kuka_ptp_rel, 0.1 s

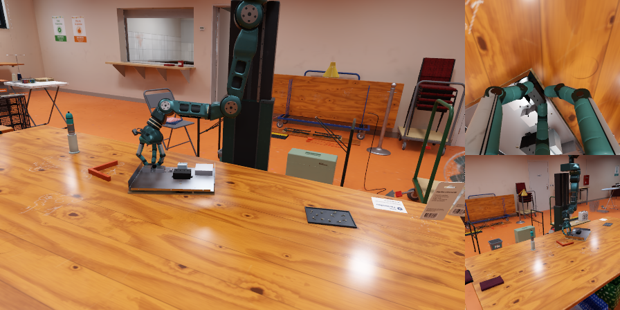R joints 78 3 91 23 -60 143, 197 -357 35, 0 0 -100, -70 72 0, 26, tips 0 -26 152, 11 6 148, -22 13 152. Torso joints 749. Base. Camera 1263 180 494, -93 -17 -34, -19 98 5

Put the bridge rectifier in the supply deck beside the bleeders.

PTP_REL {A1 0.13, A2 -0.05, A3 1.34, A4 -0.19, A5 -1.24, A6 0.43}
GRIP(11.4)
